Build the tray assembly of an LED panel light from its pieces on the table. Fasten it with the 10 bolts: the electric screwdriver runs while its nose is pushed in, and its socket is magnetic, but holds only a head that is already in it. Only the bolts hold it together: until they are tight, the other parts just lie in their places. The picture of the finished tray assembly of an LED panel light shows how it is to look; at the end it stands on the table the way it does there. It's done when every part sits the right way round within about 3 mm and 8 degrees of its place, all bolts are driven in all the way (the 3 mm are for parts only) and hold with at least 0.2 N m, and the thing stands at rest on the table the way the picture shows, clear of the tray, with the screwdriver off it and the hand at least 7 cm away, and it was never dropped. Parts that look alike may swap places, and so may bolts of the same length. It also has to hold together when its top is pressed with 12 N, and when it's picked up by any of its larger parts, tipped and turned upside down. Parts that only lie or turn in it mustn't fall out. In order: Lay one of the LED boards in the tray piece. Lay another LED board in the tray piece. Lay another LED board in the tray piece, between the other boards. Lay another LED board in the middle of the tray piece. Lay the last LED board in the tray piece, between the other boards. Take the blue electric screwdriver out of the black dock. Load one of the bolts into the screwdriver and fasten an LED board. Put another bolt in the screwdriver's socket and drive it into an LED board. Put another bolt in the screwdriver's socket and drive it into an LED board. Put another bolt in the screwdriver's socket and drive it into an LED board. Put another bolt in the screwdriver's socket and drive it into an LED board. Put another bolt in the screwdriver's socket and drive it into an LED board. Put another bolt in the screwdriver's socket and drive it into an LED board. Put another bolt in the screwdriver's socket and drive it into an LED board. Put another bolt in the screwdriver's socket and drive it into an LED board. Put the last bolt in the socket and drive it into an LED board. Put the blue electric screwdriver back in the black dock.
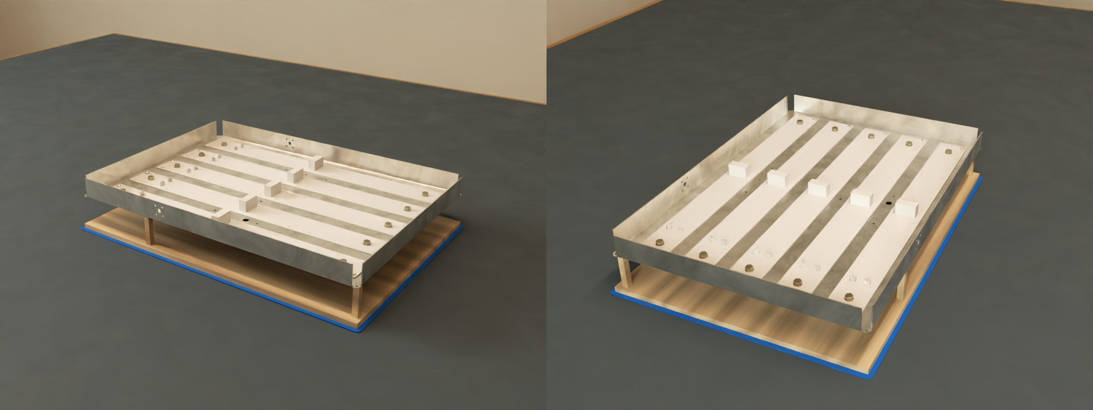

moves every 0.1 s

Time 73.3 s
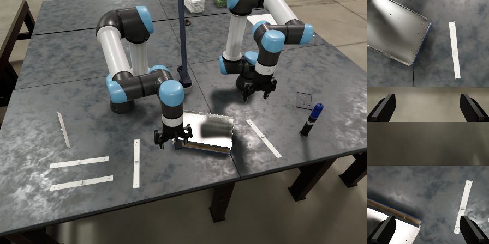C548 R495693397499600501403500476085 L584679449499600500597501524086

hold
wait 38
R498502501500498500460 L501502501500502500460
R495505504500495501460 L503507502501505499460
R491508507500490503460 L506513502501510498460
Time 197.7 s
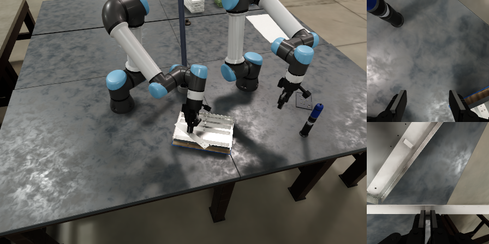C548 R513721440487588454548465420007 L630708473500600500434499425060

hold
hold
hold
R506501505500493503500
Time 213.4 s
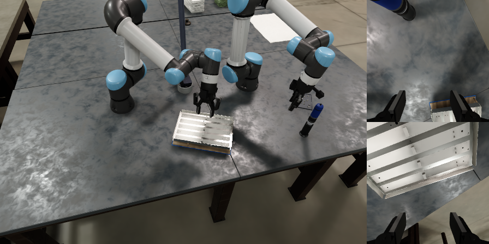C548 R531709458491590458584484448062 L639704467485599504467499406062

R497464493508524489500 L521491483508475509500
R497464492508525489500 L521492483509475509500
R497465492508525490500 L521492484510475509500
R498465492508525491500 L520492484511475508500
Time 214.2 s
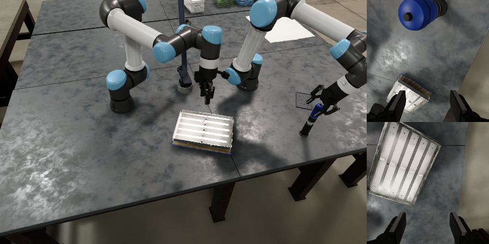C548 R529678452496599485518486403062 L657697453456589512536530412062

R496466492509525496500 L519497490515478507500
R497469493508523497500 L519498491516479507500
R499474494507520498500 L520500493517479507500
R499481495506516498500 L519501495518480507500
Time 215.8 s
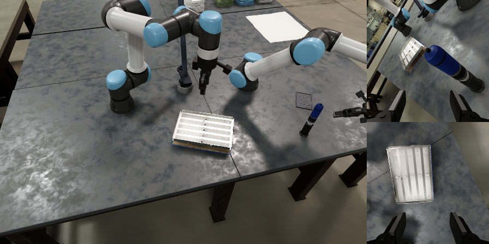C548 R527661448499600501473501404062 L687707453414546524551570550062

L516519512526490504500
L516517512525492504500
L515519512526492504500
L515518512527493504500
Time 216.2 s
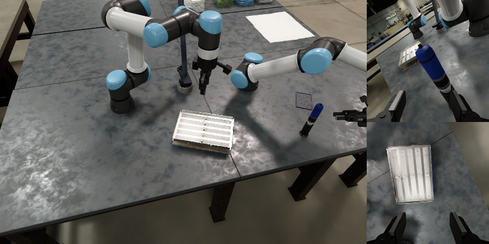C548 R527661448499600501473501404062 L695716459408530526537542583062

L514517512526494504500
L513516511523496504500
L511513510519497503500
L508510507514498502500
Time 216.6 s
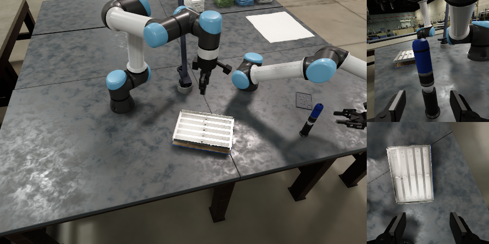C548 R527661448499600501473501404062 L701723464405516527529512595062

L506506505510499501500
L504504503507499501500
L503503502505499501500
hold
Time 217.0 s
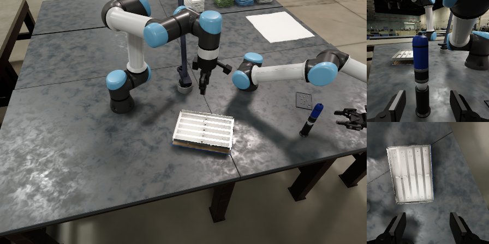C548 R527661448499600501473501404062 L703725465404511526527500596062

L500501500
hold
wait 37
L498500500
L492500500
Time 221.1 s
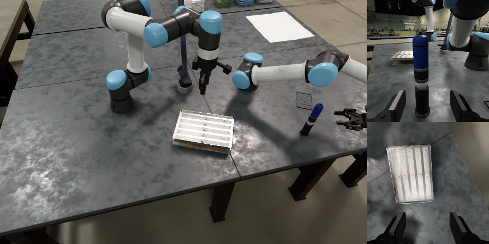C548 R527661448499600501473501404062 L703725465404511527527500596062

L483500499
L473501498
L466503499
L467504502
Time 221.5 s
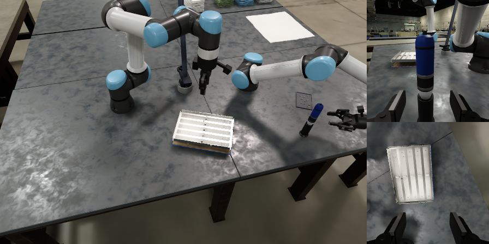C548 R527661448499600501473501404062 L692726465404510527527500596062

L469503505
L473502507
L475501507
L479501506
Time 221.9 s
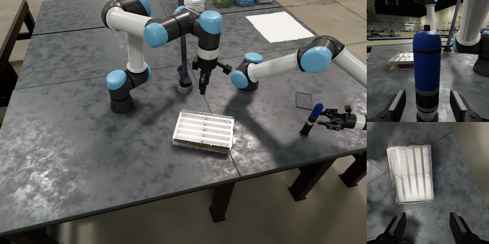C548 R527661448499600501473501404062 L681727467404510527527500596062

L483501504
L488501503
L492501502
L495501501
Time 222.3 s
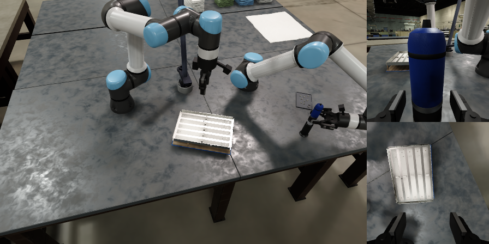C548 R527661448499600501473501404062 L673728469404510527527500596062

L496500501
hold
hold
hold
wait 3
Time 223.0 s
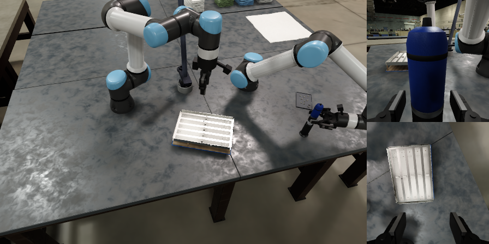C548 R527661448499600501473501404062 L672728470404511527527500596062

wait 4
L500500500500500500460
L500500500500500500460
L500500500500500500460
L500500500500501500463
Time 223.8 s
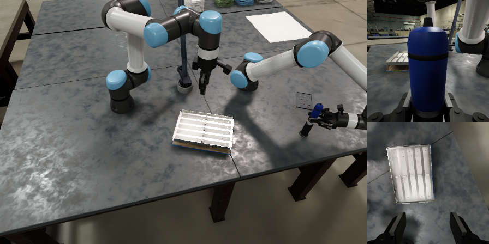C548 R527661448499600501473501404062 L672728469404511527527500596037

L500499501
L499492501
L499482501
L500470500
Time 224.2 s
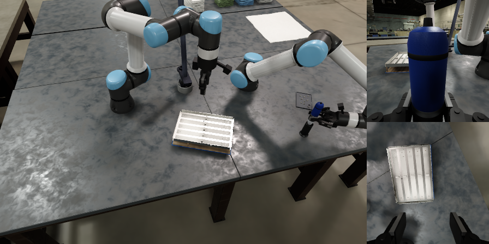C548 R527661448499600501473501404062 L672726470404511527527500596037

L500461499
L500455500
L499454500
L499460500
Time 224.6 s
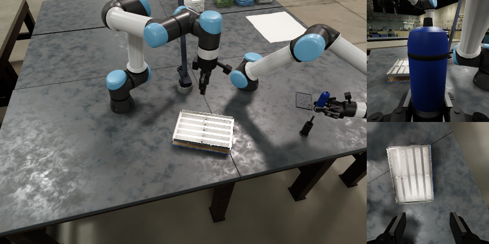C548 R527661448499600501473501404062 L672706470404512527527500596037

L496470500
L489481499
L479490497
L469496496
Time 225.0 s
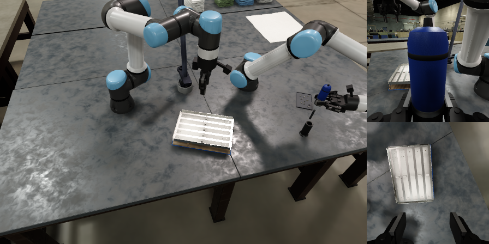C548 R527661448499600501473501404062 L667697469404511527527500596037

L460499495
L454500494
L450500494
L449500493
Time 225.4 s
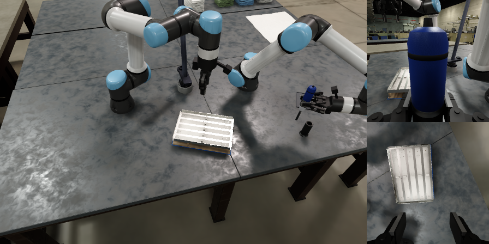C548 R527661448499600501473501404062 L647697467404510528528500596037

L447499493
L448498494
L448498494
L446499494
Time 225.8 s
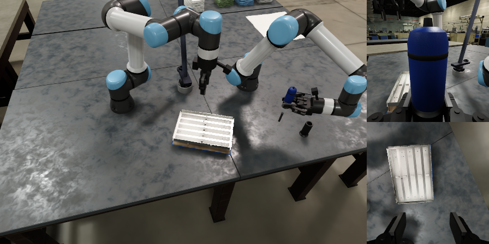C548 R527661448499600501473501404062 L624697464404510528528500596037

L447500494
L449499494
L449498494
L448499494
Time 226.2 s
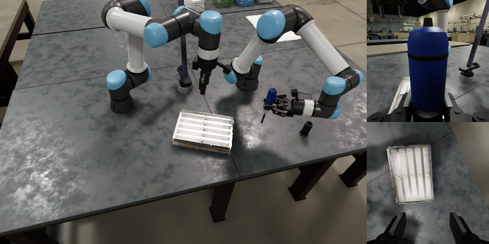C548 R527661448499600501473501404062 L604697462405510528528500596037

L448500493500499500500
L447500492
L449499492
L455498493
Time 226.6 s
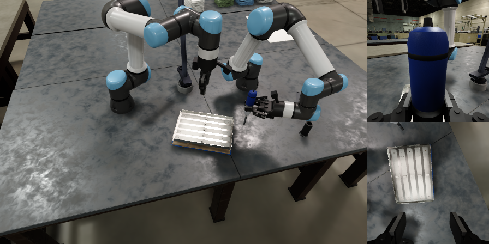C548 R527661448499600501473501404062 L578697459404510528528500596037

L462499495
L473500496
L481499497
L486499498
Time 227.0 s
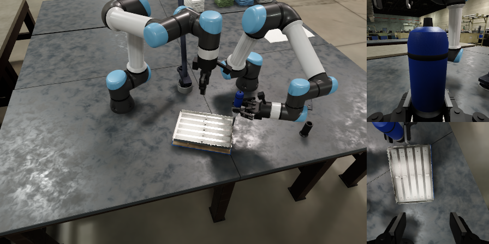C548 R527661448499600501473501404062 L565697458404510527528500596037

L490499499
L494499499
L496499499
L498500500
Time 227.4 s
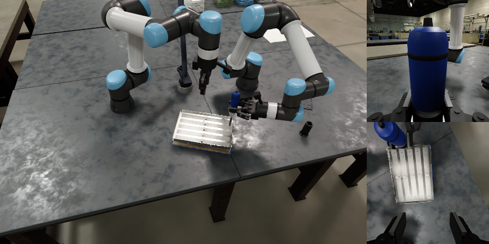C548 R527661448499600501473501404062 L561697457404510527527500596037

hold
hold
hold
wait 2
R502500500
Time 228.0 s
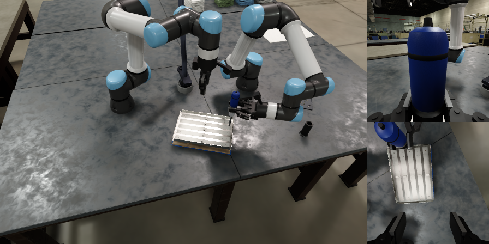C548 R527661448499600501473501404062 L561697457404510527527500596037

R509500502
R518500505
R529500507
R538500509
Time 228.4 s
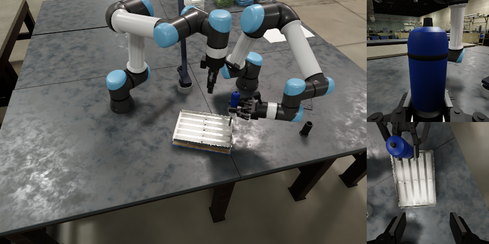C548 R537660450499600501473501404062 L561697457404510527527500596037

R544500511
R546500512
R542500510
R535499508
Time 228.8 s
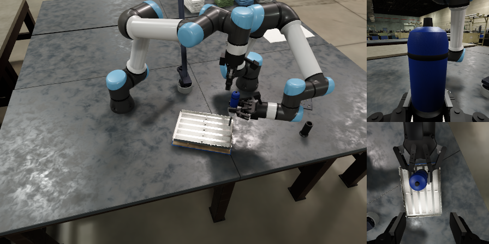C548 R555660455498600501473500404062 L561697457404510527527500596037

R527500507
R519501505
R513501503
R509500502
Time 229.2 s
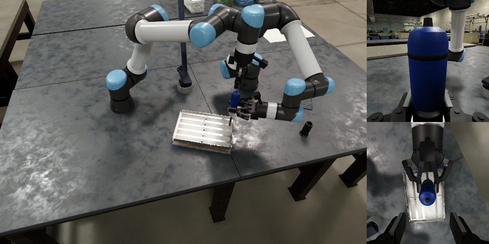C548 R563660457499600501473500404062 L561697457404510527527500596037

hold
hold
hold
hold
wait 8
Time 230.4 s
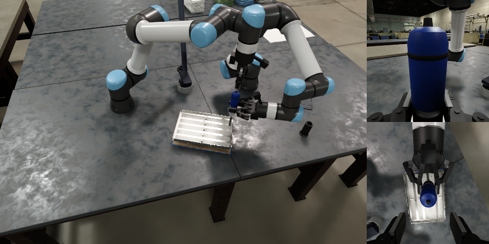C548 R564660457499600501473501404062 L561697457404510527527500596037

R500504500
R500511499
R500521499
R500529499
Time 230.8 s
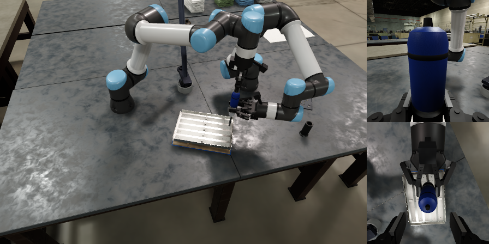C548 R564667457499600501473501404062 L561697457404510527527500596037

R500533499
R500530499
R500526500
R500522501
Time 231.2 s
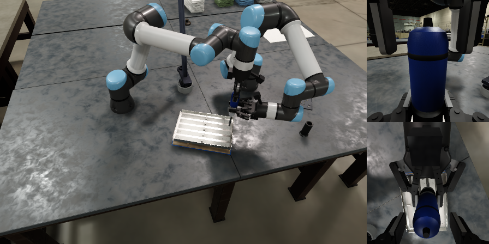C548 R564680456499600501473501404062 L561697457404510527527500596037

R501517500
R501512500
R500509500
R500506500
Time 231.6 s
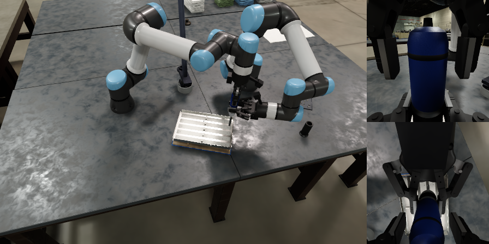C548 R564685456499600501473501404062 L561697457404510527527500596037

R500504500
hold
hold
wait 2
R500500500500501500460
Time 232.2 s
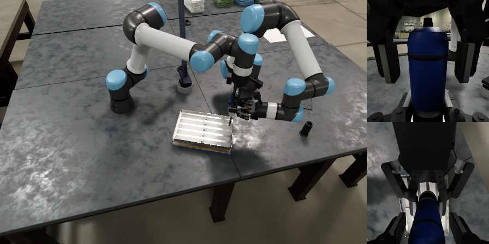C548 R564686456499600501473501404062 L561697457404510527527500596037

R500500500500501500460
R500500500500500500460
R500500500500499500462 L500499500
hold
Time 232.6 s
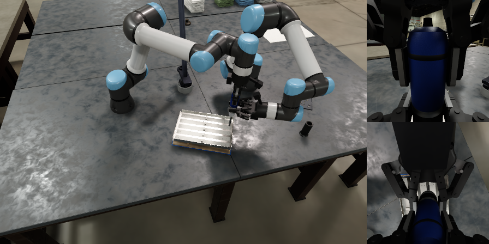C548 R564685456499600501472501404038 L561697457404510527527500596037

hold
hold
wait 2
L500499500500500500525
L500500500
